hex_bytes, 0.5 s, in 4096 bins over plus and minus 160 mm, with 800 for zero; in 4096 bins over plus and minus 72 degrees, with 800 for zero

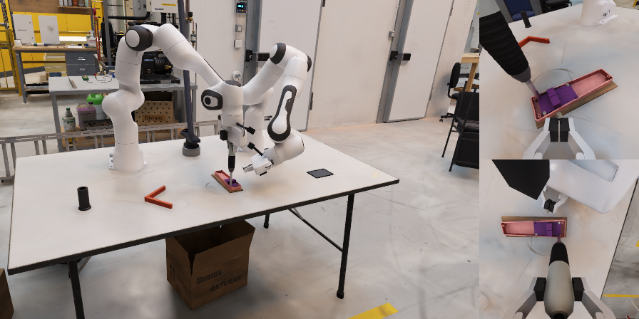R -5 540 1493, 3 100 1, 47 0 -88, 30. L 64 663 1549, -89 45 -11, -5 13 99, 2. Camera 746, 2 37 93, 100 -5 0

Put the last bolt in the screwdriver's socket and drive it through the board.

804804812800800800BEC804786ADC80D84073EFED
